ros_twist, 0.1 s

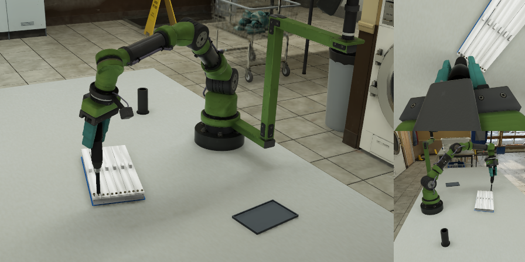R 513 202 949, 13 -24 -96, -87 -50 1, 36. Camera 950 1445 1538, -47 -79 -40, -87 50 3

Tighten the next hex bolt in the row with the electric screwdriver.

twist: {linear: {x: 0.001, y: 0.004, z: 0.002}, angular: {x: 0.00, y: 0.00, z: 0.00}}
gripper: {position: 0.000}
